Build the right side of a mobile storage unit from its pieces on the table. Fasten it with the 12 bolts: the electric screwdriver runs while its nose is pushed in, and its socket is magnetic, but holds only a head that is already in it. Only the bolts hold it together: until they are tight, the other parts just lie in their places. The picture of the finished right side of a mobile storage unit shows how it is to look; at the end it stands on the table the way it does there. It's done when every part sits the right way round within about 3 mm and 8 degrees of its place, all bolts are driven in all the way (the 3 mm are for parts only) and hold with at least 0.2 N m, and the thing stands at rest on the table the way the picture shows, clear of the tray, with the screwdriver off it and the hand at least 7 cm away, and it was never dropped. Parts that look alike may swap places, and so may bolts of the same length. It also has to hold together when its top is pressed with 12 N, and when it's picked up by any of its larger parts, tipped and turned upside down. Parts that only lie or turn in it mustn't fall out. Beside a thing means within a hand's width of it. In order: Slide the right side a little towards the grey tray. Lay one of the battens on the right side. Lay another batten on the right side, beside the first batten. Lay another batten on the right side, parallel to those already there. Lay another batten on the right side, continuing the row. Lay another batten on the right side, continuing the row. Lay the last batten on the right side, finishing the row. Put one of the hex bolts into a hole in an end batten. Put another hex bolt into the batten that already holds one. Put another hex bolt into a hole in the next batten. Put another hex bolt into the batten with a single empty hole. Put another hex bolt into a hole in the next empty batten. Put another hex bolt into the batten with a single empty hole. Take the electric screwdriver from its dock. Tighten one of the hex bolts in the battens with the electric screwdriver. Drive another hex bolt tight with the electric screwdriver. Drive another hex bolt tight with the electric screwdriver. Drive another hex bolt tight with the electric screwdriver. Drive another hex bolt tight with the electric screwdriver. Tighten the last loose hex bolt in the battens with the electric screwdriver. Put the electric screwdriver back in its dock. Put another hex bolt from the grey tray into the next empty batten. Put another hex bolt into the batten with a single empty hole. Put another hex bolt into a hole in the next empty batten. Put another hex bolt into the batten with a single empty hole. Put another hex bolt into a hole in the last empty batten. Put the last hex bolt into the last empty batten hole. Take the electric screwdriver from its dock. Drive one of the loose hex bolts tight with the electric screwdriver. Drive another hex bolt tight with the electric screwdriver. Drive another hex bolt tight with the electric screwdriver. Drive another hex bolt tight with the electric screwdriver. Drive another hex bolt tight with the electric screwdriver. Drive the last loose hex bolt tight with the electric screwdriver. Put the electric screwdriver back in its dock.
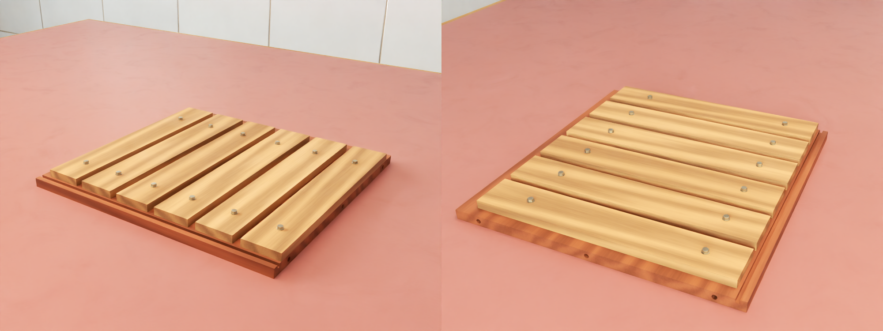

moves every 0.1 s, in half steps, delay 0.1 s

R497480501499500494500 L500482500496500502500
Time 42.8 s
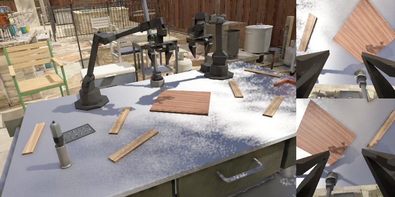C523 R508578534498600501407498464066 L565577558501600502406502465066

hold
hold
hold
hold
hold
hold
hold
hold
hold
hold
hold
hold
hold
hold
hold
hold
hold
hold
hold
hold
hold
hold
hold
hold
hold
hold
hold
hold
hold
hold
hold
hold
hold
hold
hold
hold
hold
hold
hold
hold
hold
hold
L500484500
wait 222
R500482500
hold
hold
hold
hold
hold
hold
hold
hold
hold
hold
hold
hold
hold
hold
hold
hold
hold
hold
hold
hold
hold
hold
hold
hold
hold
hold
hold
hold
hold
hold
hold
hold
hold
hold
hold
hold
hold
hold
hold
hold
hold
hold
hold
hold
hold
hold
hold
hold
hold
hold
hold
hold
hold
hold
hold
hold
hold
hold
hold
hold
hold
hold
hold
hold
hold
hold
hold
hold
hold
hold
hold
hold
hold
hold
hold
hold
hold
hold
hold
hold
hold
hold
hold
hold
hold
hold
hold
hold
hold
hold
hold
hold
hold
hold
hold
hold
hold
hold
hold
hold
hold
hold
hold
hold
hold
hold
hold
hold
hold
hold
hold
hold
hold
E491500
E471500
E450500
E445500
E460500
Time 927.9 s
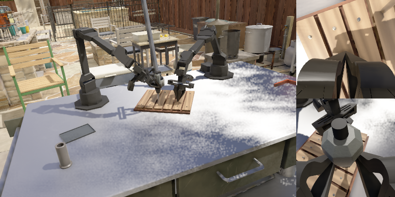C523 R506606530571569514514505401031 L531634538484597480421499561000

R508476496
R508470496498502493500
R510464497
R510454495497500490500
R512442496495500490500
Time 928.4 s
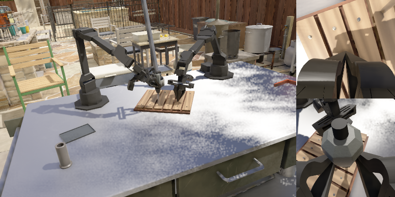C523 R506605530571569513513506401031 L531634538484597480421499561000

R509430503496498488500 L498500506
R503422514496498488500 L498496506
R490424539495494490500 L495484502499500502500
R478432568497488490500 L490472499497500503500
R471442598496482492500 L489460496494500504500
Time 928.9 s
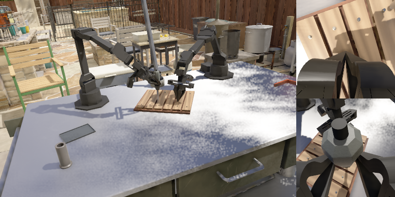C523 R506600532572568514514505401031 L531634538484597480421499561000

R470452619498476493500 L487452493494500506500
R496456624498470493500 L488446492
R524462623500468494500 L487442489491500507500
R556470618499466496500 L485440488
R579472611499468496500 L486440486
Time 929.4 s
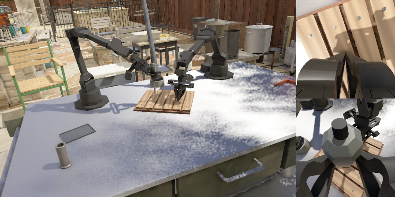C523 R502595553569568526530505405031 L531634538485597481420499561000

R592478599500470494500
R591484584500476494500
R575488563500482494500
R557492544501488492500
R536494525500494494500
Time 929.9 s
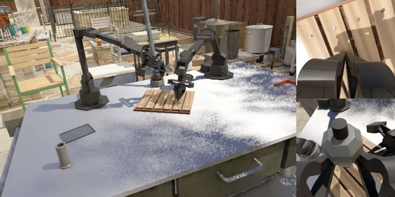C523 R516597572561569539549506413031 L531633538485597481420499561000

R519498511
R511492504
R506488500
hold
hold
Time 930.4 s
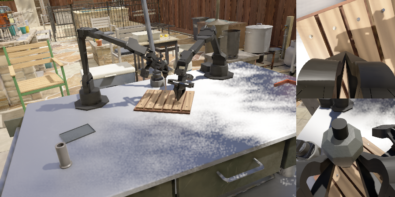C523 R519599574561568541551505414031 L531633538485597481420499561000

R504484499
hold
hold
hold
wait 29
R504482499
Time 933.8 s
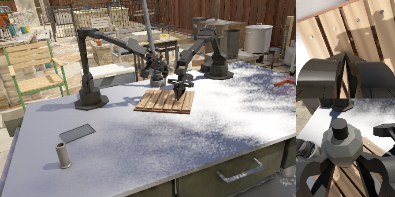C523 R519600575560568541551506414031 L531633538485597481420499561000

hold
R503484499500502494500
R501484498
R500486500
R500486500
R500486500
R500488500
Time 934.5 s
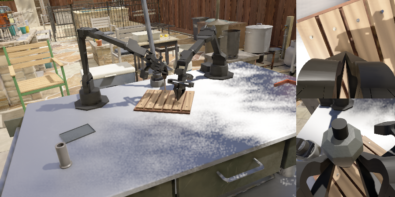C523 R518601575561569540551506414031 L531632538485597481420499561000

R500488500
R503488499499502496500
R503486499
hold
hold
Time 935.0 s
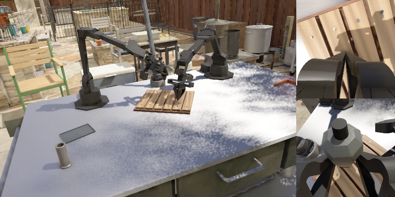C523 R518603574561569540551505414031 L531632538485597481420499561000

hold
R504482499
hold
hold
hold
hold
